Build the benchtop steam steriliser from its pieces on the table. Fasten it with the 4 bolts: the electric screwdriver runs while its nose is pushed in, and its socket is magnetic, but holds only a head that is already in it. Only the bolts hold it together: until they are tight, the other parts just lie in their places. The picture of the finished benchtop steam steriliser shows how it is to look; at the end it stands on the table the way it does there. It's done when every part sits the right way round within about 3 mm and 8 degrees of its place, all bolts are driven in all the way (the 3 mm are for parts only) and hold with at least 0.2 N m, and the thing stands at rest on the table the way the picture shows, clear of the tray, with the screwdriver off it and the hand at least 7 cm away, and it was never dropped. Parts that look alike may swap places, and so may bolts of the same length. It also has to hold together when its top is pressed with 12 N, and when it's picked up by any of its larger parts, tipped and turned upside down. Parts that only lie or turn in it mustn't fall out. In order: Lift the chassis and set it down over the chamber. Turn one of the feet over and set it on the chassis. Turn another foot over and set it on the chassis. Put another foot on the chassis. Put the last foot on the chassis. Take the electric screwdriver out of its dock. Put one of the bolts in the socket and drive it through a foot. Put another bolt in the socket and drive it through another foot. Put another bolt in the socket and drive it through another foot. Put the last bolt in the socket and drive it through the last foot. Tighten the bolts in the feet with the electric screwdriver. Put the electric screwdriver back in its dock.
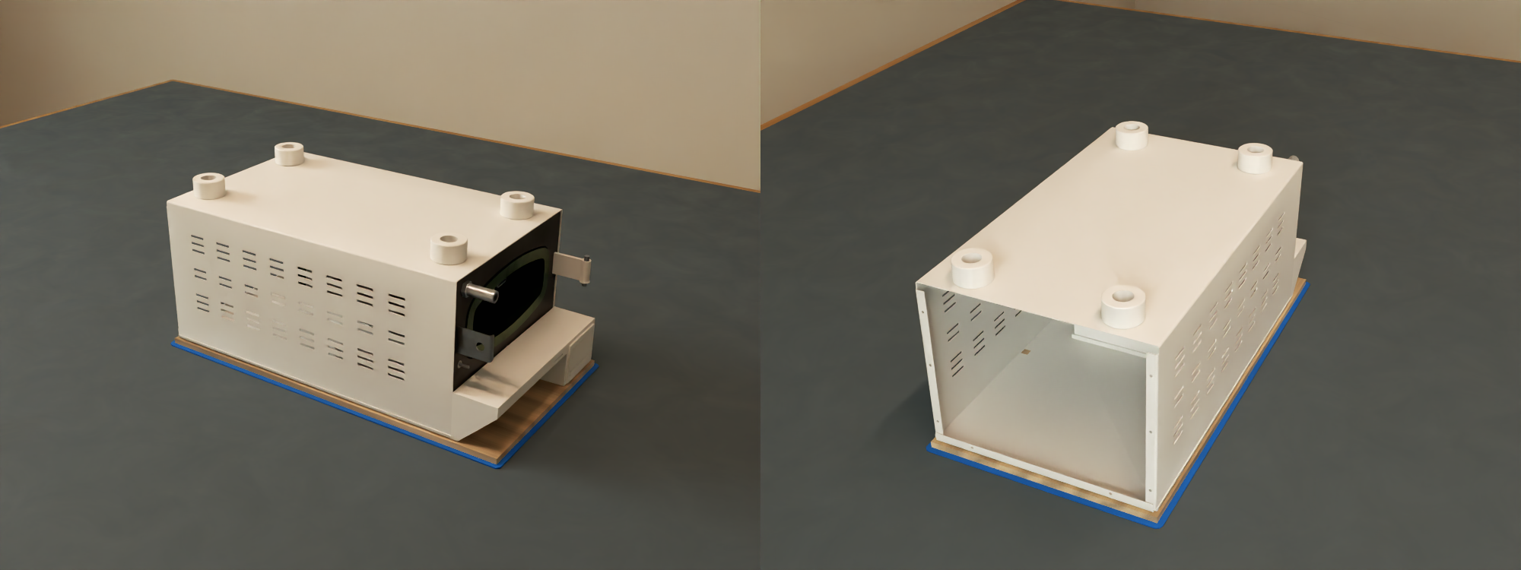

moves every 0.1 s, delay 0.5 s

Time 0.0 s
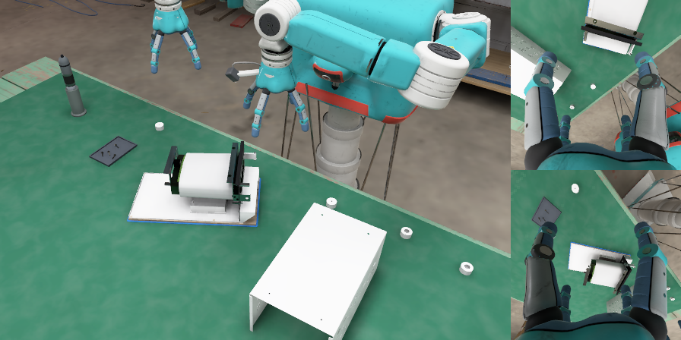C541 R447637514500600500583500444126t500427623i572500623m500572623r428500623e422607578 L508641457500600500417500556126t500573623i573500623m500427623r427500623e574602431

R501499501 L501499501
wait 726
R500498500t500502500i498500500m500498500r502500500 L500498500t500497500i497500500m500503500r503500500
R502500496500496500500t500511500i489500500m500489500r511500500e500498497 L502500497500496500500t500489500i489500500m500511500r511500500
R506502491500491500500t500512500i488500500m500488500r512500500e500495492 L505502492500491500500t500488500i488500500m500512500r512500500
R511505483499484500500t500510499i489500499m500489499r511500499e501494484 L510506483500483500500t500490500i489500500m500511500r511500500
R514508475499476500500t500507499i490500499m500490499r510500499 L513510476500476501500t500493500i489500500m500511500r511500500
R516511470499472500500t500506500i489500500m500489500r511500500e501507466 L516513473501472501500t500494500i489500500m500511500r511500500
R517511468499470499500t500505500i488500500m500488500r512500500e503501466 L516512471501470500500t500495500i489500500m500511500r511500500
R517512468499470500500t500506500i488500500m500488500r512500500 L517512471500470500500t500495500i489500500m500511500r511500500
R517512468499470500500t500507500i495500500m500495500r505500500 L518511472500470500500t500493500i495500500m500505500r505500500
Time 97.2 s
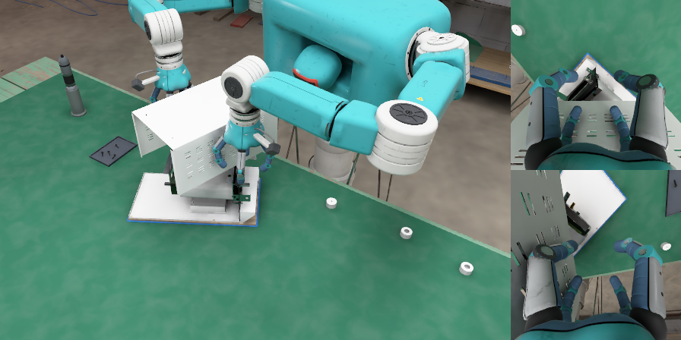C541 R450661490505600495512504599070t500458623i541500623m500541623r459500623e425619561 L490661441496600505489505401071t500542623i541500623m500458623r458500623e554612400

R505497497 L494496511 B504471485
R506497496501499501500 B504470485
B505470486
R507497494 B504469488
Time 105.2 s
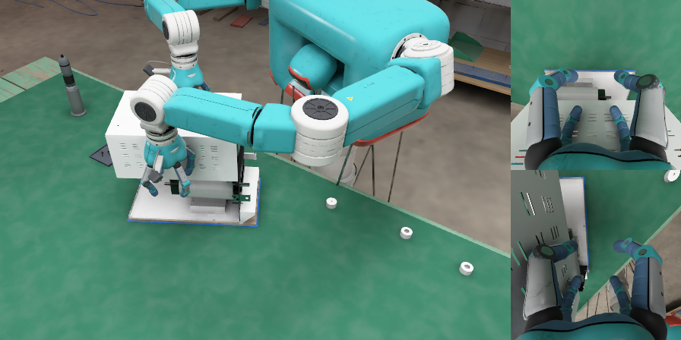C541 R456664496500600497574502567070t500458623i541500623m500541623r458500623e433620565 L454666432500600510427507432070t500542623i541500623m500459623r459500623e524615409

Lr495500499
Lm500493499
hold
Lr495500499
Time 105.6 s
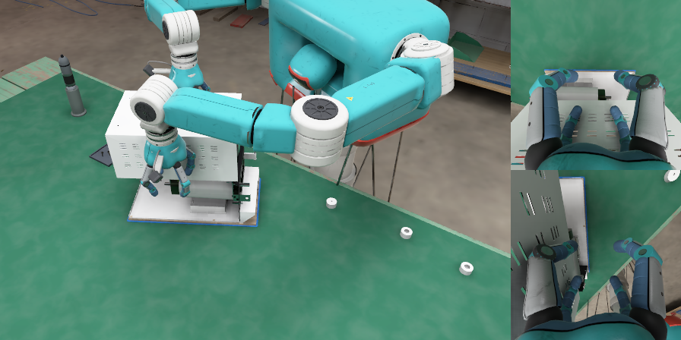C541 R456664496500600497574502567070t500458623i541500623m500541623r458500623e433620565 L454666432500600510427507432070t500542623i541500623m500459623r458500624e524615409

hold
hold
hold
hold
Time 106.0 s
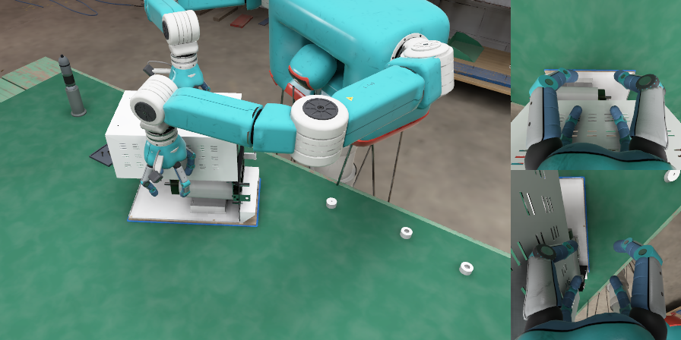C541 R456664496500600497574502567070t500458623i541500623m500541623r458500623e433620565 L454666432500600510427507432070t500542623i541500623m500459623r458500623e524615409

hold
hold
Lm500492499
hold
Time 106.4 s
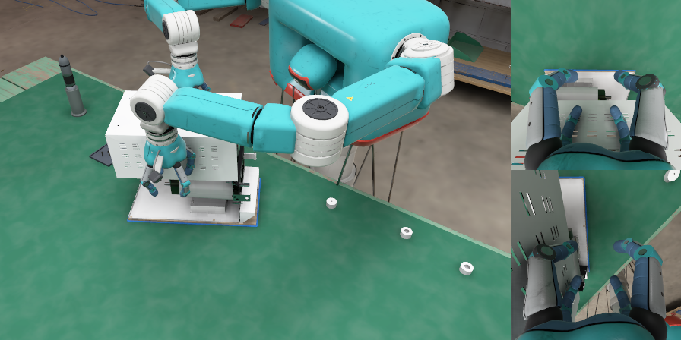C541 R456664496500600497574502567070t500458623i541500623m500541623r458500623e433620565 L454666432500600510427507432070t500542623i541500623m500459623r459500623e524615409

hold
hold
hold
hold
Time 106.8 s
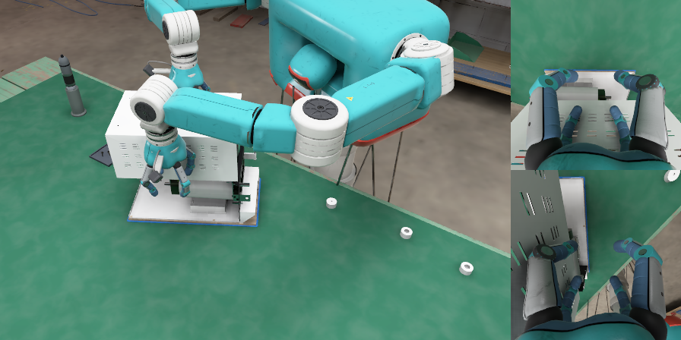C541 R456664496500600497574502567070t500458623i541500623m500541623r458500623e433620565 L454666432500600510427507432070t500542623i541500623m500459623r459500623e524615409

Lm500492500
hold
Lr494500499
hold
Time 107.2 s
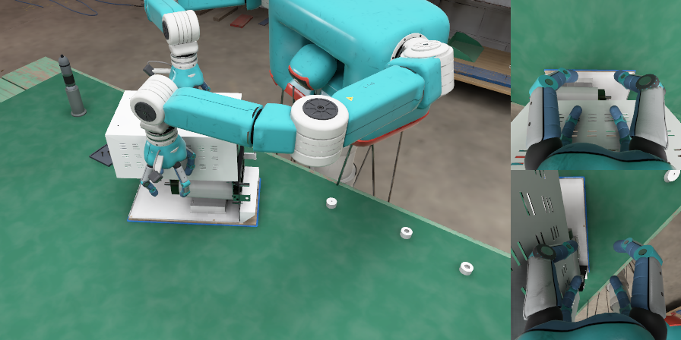C541 R456664496500600497574502567070t500458623i541500623m500541623r458500623e433620565 L454666432500600510427507432070t500542623i541500623m500459623r459500623e524615409

Lm500494499
Lr493500500
hold
Lm500495499
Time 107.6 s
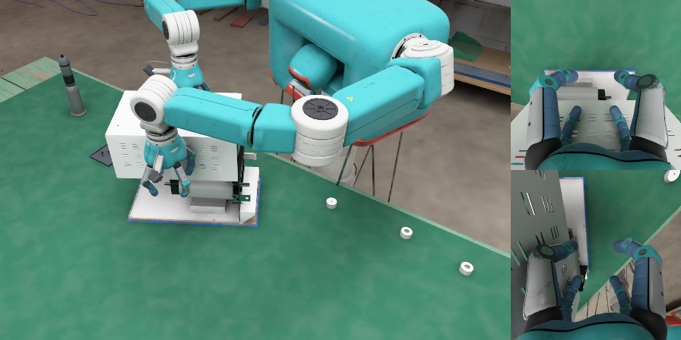C541 R456664496500600497574502567070t500458623i541500623m500541623r458500623e433620565 L454666432500600510427507432072t500542623i541500623m500457624r459500623e524615409

hold
hold
Lm500495499
Lr495500499
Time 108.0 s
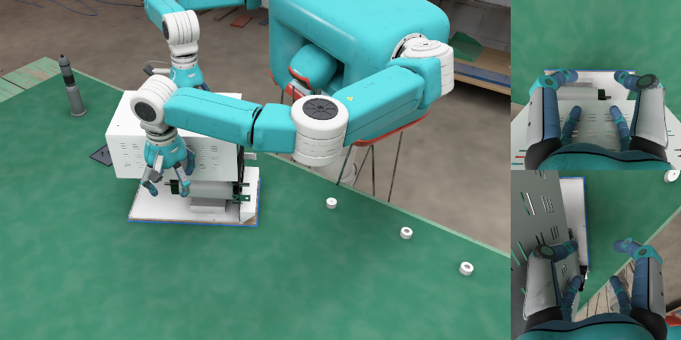C541 R456664496500600497574502567070t500458623i541500623m500541623r458500623e433620565 L454666432500600510427507432072t500542623i541500623m500457624r458500623e524615409

hold
hold
Lr495500499
hold
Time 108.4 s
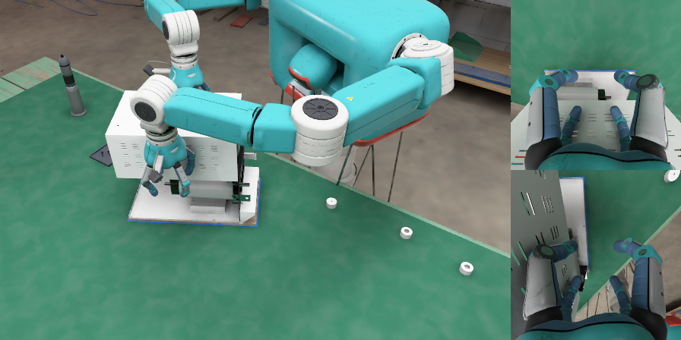C541 R456664496500600497574502567070t500458623i541500623m500541623r458500623e433620565 L454666432500600510427507432071t500542623i541500623m500458623r457500624e524615409

hold
hold
hold
hold
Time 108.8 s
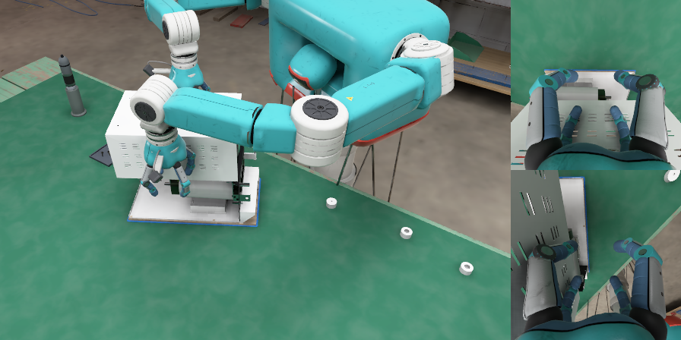C541 R456664496500600497574502567070t500458623i541500623m500541623r458500623e433620565 L454666432500600510427507432070t500542623i541500623m500458623r458500623e524615409

hold
hold
hold
hold
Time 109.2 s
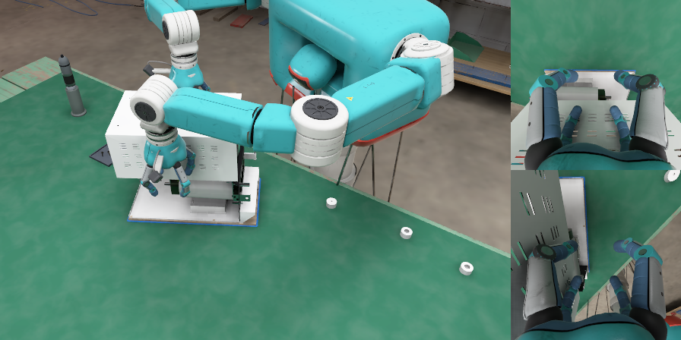C541 R456664496500600497574502567070t500458623i541500623m500541623r458500623e433620565 L454666432500600510427507432070t500542623i541500623m500458623r458500623e524615409

hold
hold
hold
hold
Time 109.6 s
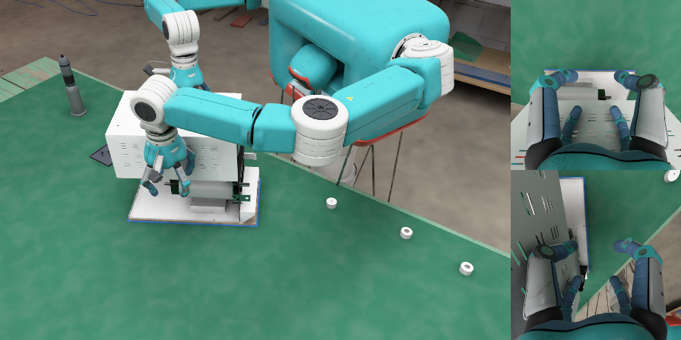C541 R456664496500600497574502567070t500458623i541500623m500541623r458500623e433620565 L454666432500600510427507432070t500542623i541500623m500458623r458500623e524615409

hold
hold
Lm500495499
hold
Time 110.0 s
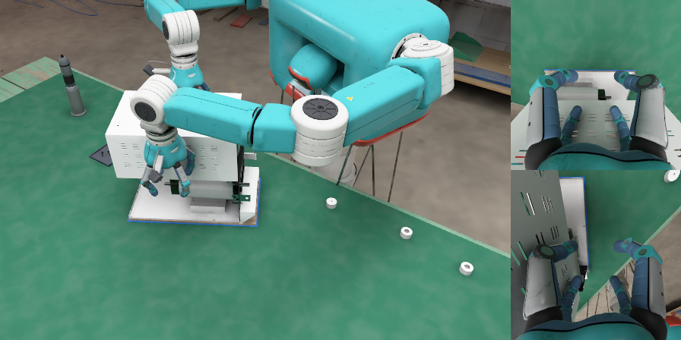C541 R456664496500600497574502567070t500458623i541500623m500541623r458500623e433620565 L454666432500600510427507432070t500542623i541500623m500458623r458500623e524615409

hold
Lm500494499
hold
hold
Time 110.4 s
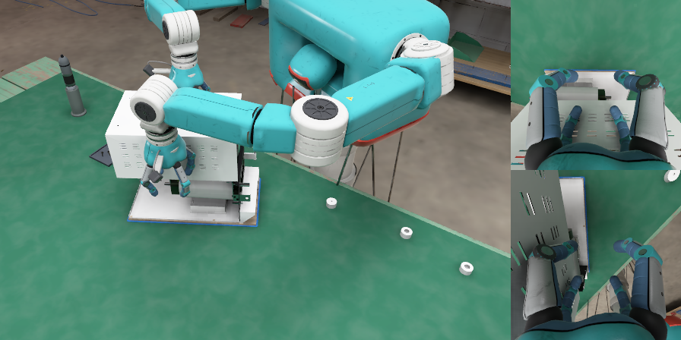C541 R456664496500600497574502567070t500458623i541500623m500541623r458500623e433620565 L454666432500600510427507432070t500542623i541500623m500458623r458500623e524615409

Lm500493499
hold
hold
hold
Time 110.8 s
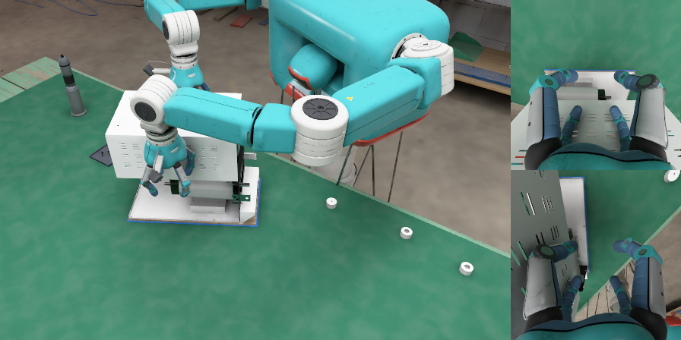C541 R456664496500600497574502567070t500458623i541500623m500541623r458500623e433620565 L454666432500600510427507432069t500542623i541500623m500459623r458500623e524615409

hold
Lm500492500
hold
Lm500492500
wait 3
Lm500494499
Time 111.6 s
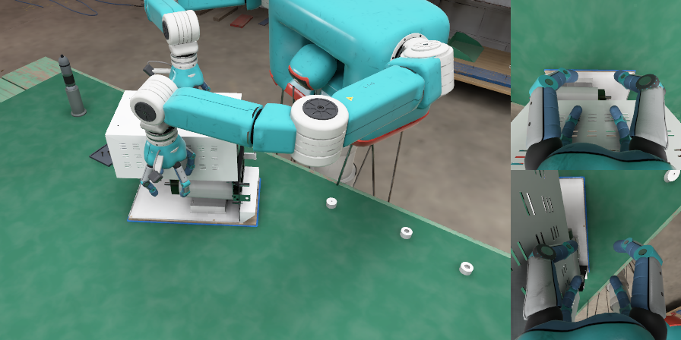C541 R456664496500600497574502567070t500458623i541500623m500541623r458500623e433620565 L454666432500600510427507432071t500542623i541500623m500457624r458500623e524615409

hold
hold
Lm500494499
hold
Lm500494499r494500500
hold
Lm500494499
hold
Lm500494499r495500499
hold
Lm500494499
Lr495500499
Rr494500499 Lr495500499
hold
hold
Rr494500499
hold
hold
Lm500493499
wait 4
Rr493500499
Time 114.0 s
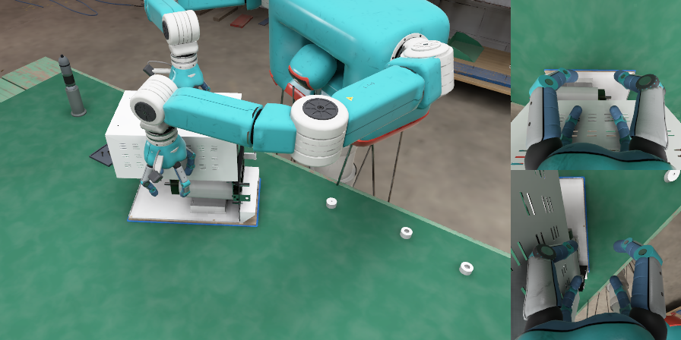C541 R456664496500600497574502567070t500458623i541500623m500541623r459500623e433620565 L454666432500600510427507432070t500542623i541500623m500459623r459500623e524615409

Rr493500500
hold
Rr492500500 Lm500492500
hold
Rr494500499
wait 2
Lm500494499r494500499
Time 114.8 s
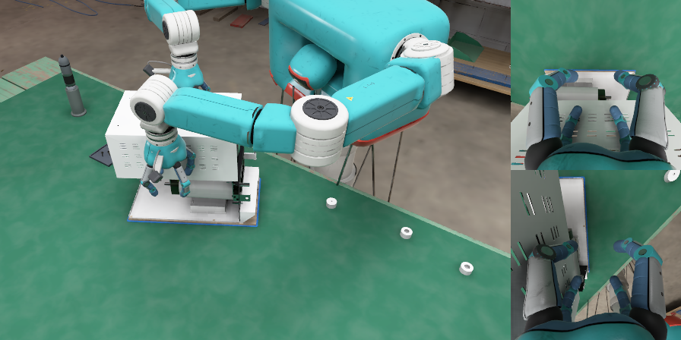C541 R456664496500600497574502567070t500458623i541500623m500541623r458500623e433620565 L454666432500600510427507432070t500542623i541500623m500459623r459500623e524615409

Rr494500499
Lm500495499
Rr495500499
Lr493500500
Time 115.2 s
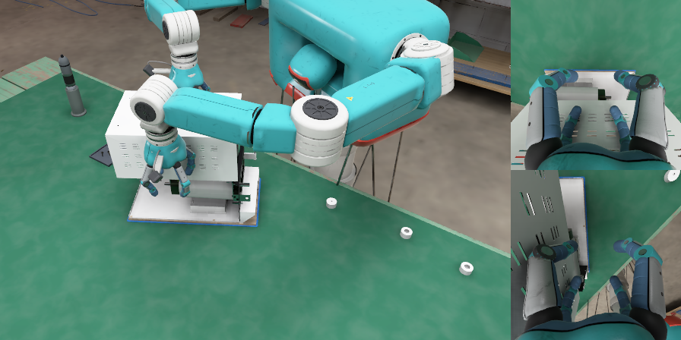C541 R456664496500600497574502567070t500458623i541500623m500541623r458500623e433620565 L454666432500600510427507432072t500542623i541500623m500457624r459500623e524615409

hold
Lm500495499
hold
hold
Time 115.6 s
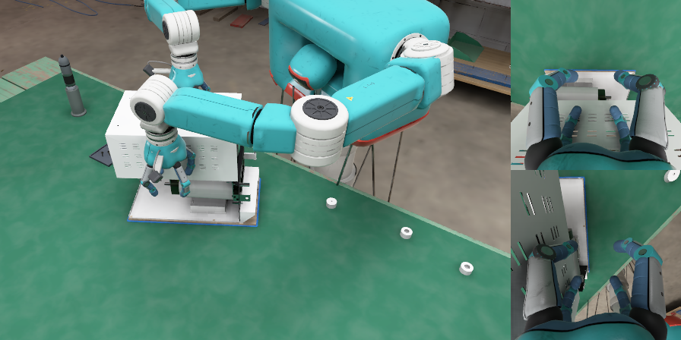C541 R456664496500600497574502567070t500458623i541500623m500541623r458500623e433620565 L454666432500600510427507432071t500542623i541500623m500458623r459500623e524615409

hold
Lm500494499r495500499
hold
Rr494500499
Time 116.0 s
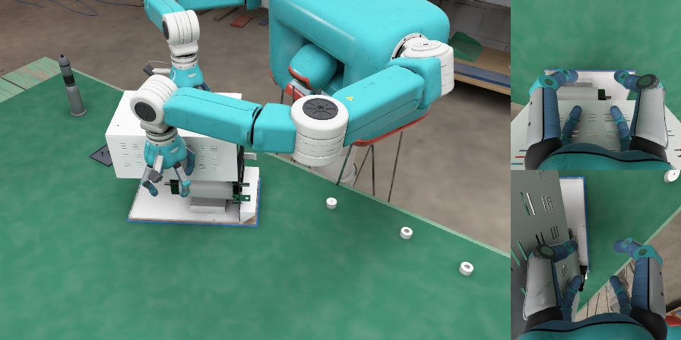C541 R456664496500600497574502567070t500458623i541500623m500541623r459500623e433620565 L454666432500600510427507432070t500542623i541500623m500458623r457500623e524615409

Lr495500499
hold
Rr493500500
hold
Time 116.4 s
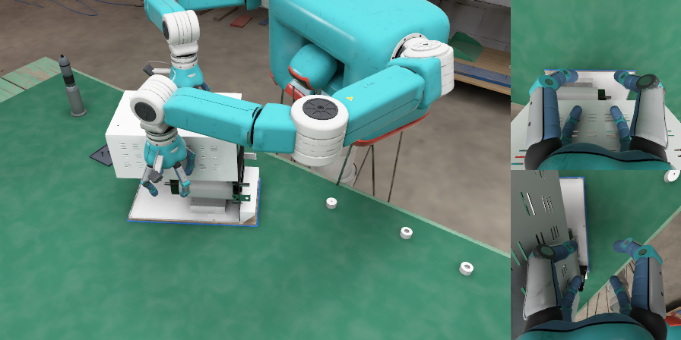C541 R456664496500600497574502567070t500458623i541500623m500541623r459500623e433620565 L454666432500600510427507432070t500542623i541500623m500459623r458500623e524615409

hold
Lm500493499
hold
hold
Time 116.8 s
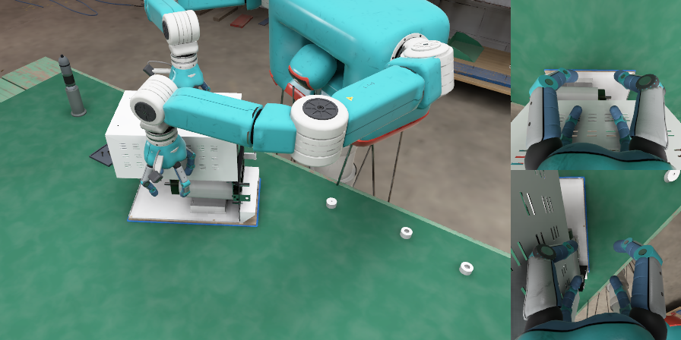C541 R456664496500600497574502567070t500458623i541500623m500541623r459500623e433620565 L454666432500600510427507432070t500542623i541500623m500459623r458500623e524615409

hold
Rr495500499
hold
hold
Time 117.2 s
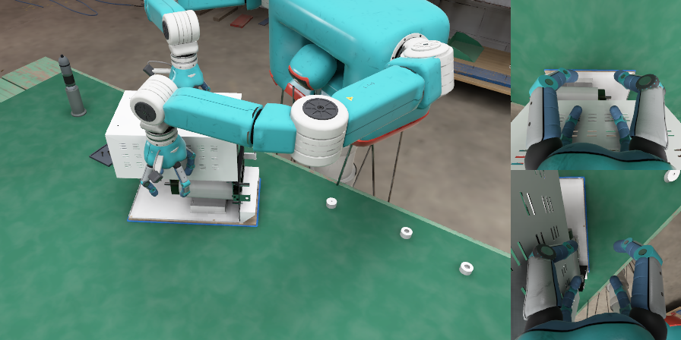C541 R456664496500600497574502567070t500458623i541500623m500541623r457500623e433620565 L454666432500600510427507432070t500542623i541500623m500459623r458500623e524615409

Rr495500499
Lm500492500
hold
hold
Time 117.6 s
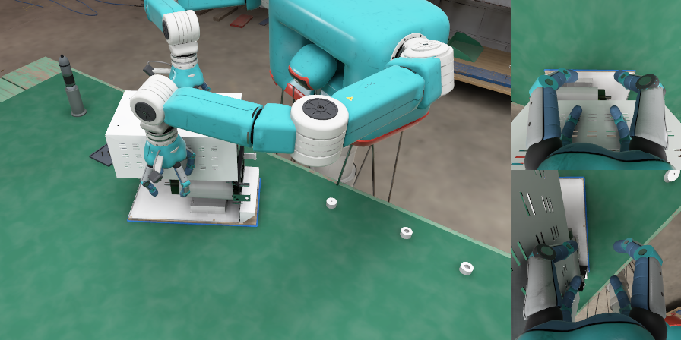C541 R456664496500600497574502567070t500458623i541500623m500541623r458500623e433620565 L454666432500600510427507432070t500542623i541500623m500459623r458500623e524615409

Lm500493499
hold
Lm500494499
Rt500496499
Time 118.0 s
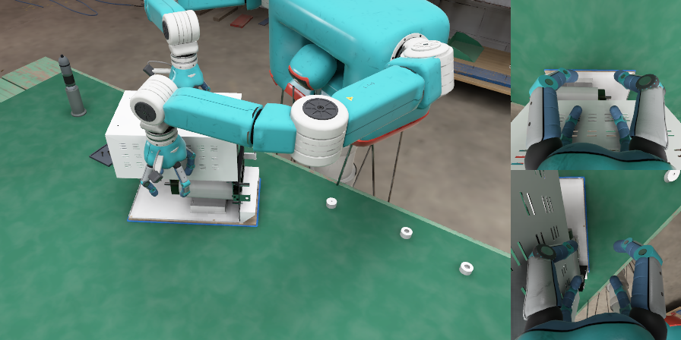C541 R456664496500600497574502567070t500458623i541500623m500541623r458500623e433620565 L454666432500600510427507432071t500542623i541500623m500458623r458500623e524615409

Lr494500500
Lm500494499
hold
hold
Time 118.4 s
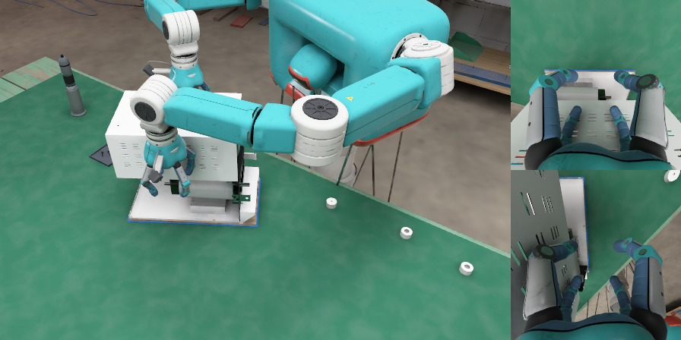C541 R456664496500600497574502567070t500458623i541500623m500541623r459500623e433620565 L454666432500600510427507432071t500542623i541500623m500458623r458500623e524615409

Lm500494499r495500499
hold
Rt500495500
Lr495500499
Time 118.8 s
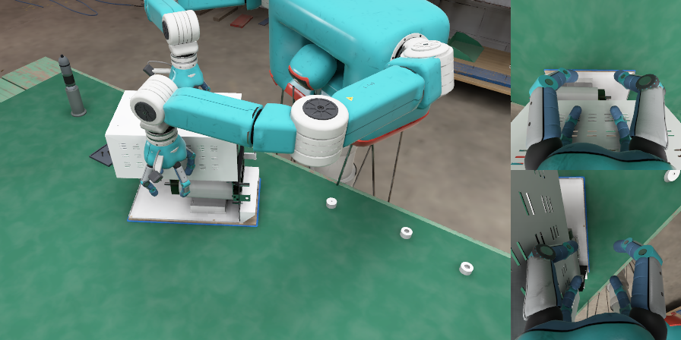C541 R456664496500600497574502567069t500459623i541500623m500541623r459500623e433620565 L454666432500600510427506432071t500542623i541500623m500458623r457500624e524615409

Rr493500500 Lm500494499r495500499
Rt500496500
hold
hold
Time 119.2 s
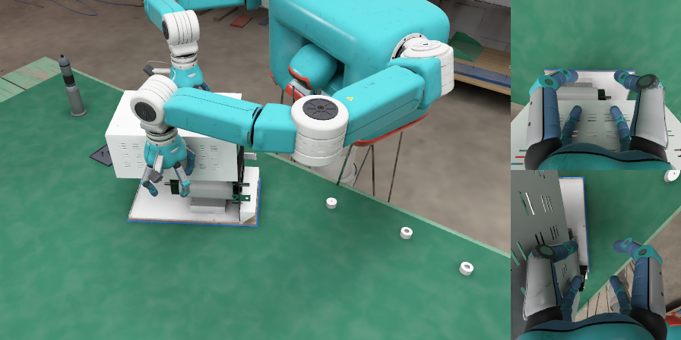C541 R456664496500600497574502567069t500459623i541500623m500541623r459500623e433620565 L454666432500600510427506432070t500542623i541500623m500458623r458500623e524615409

Rt500497500
Rr495500499
hold
Rt500498500
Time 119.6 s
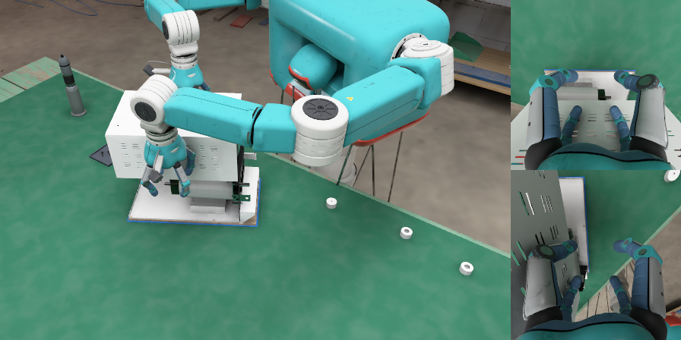C541 R456664496500600497574502567071t500457623i541500623m500541623r457500624e433620565 L454666432500600510427506432070t500542623i541500623m500459623r459500623e524615409

Rr495500499 Lm500493499
hold
Rt500499499
Rr495500499
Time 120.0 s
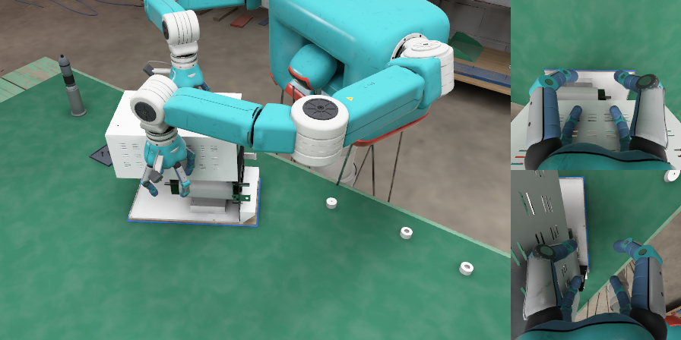C541 R456664496500600497574502567071t500457623i541500623m500541623r458500623e433620565 L454666432500600510427506432070t500542623i541500623m500459623r459500623e524615409

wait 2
Lr494500500
hold
Rr494500499
Lm500492499
hold
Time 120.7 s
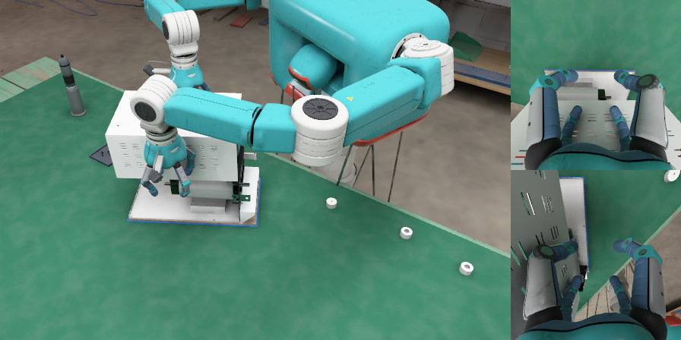C541 R456664496500600497574502567069t500459623i541500623m500541623r459500623e433620565 L454666432500600510427507432070t500542623i541500623m500459623r459500623e524615409

Rt500496500
Rr493500500 Lm500492500
hold
Lr496500499
hold
Rr494500499 Lm500494499
hold
Lm500495499
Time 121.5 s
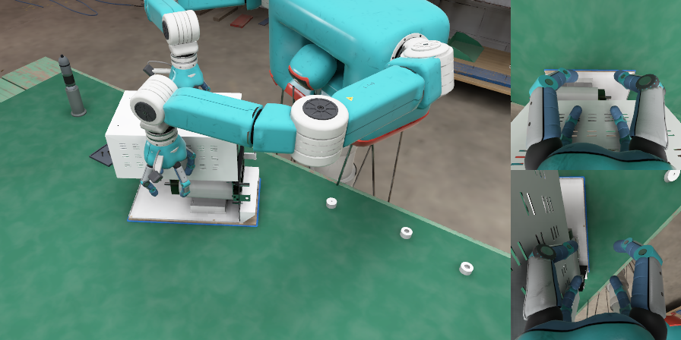C541 R456664496500600497574502567070t500458623i541500623m500541623r458500623e433620565 L454666432500600510427507432072t500542623i541500623m500457624r458500624e524615409

hold
hold
Lm500495499
hold
hold
Lm500495499
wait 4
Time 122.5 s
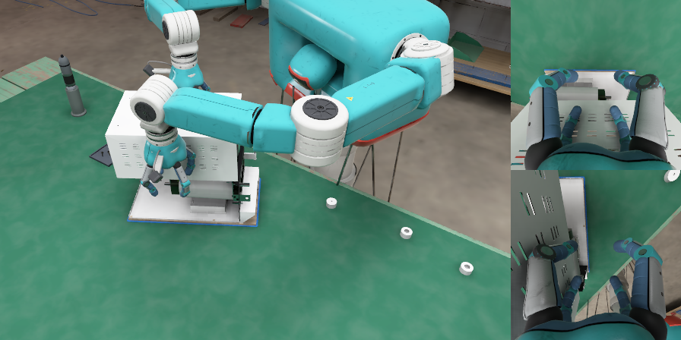C541 R456664496500600497574502567070t500458623i541500623m500541623r458500623e433620565 L454666432500600510427507432070t500542623i541500623m500458623r458500623e524615409

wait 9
Lr494500499
hold
hold
hold
hold
hold
hold
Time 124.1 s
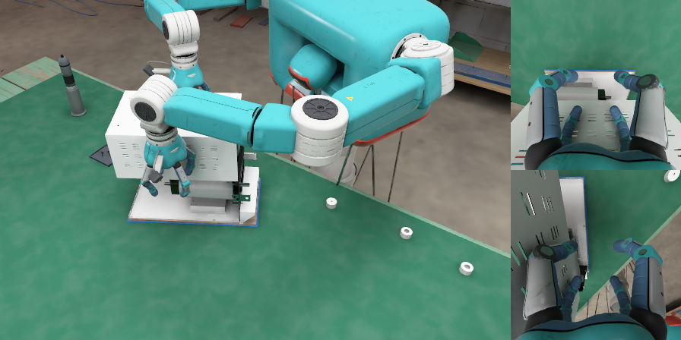C541 R456664496500600497574502567070t500458623i541500623m500541623r458500623e433620565 L454666432500600510427507432070t500542623i541500623m500459623r459500623e524615409

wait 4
Lm500494499
hold
Lr493500500
Lm500493500
hold
hold
hold
Lr495500499
hold
hold
Lm500495499r495500499
Lr495500499
hold
Lm500495499r495500499
hold
hold
R501498495 L499498513
R501500496 L498500514499502500500
R501502496 L498503514
R501504497502500501500 L499505514
R502504496r495500499 L499504514m500494499r494500500
R502502495 L500502513499501501500
R502501495501500500500 L500501513r494500500
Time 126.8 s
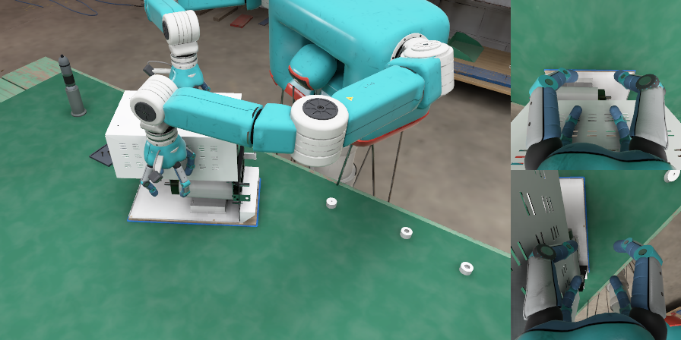C541 R456665496500600497574502567070t500458623i541500623m500541623r458500623e433620566 L454667432500600510427507432070t500542623i541500623m500459623r459500623e524616410

R502500495 L500499513
R502499496r494500500 L500497514
R502498497 L500496514
R502498496500500500500 L500496514m500493499
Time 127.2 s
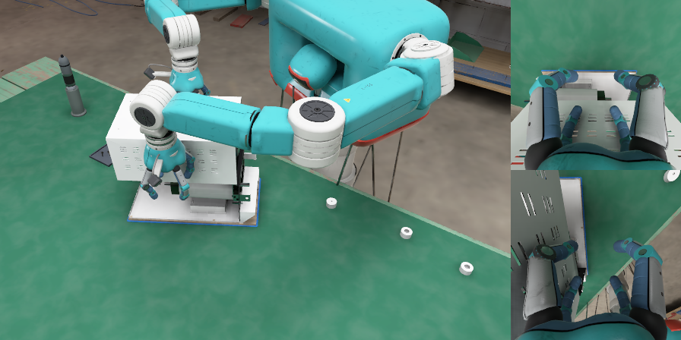C541 R456668497499600498574502567069t500459623i541500623m500541623r458500623e433622566 L453670433500600510426507433070t500542623i541500623m500459623r458500623e524618410

R502499496 L500496513497501500500
R501499496499500500500 L500496513m500492500r496500499
R501499495r496500499 L500496513497501501500
R501499495499499501500 L500497513497501501500
